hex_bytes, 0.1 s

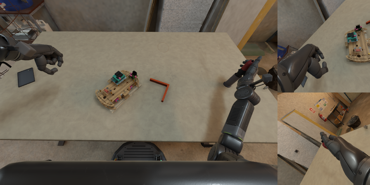R 552 421 461, -24 0 97, 97 0 24, 0, tips 65 95 80, 23 83 107, 5 90 114, -14 84 108, -35 81 96. L -331 330 318, 0 100 0, -18 0 -98, 4, tips 18 -33 107, 18 -61 108, 6 -44 74, -10 -40 66, -21 -39 59. Base. Head 0 55. Camera 588, 0 85 53, 100 0 0

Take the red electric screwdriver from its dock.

7FB8047FF800800800FFF8008008008027F27F28007F37F48008008008077EA7ED8047FB800800800800F6C800800800800800800800800800800800800800800800800800800800800
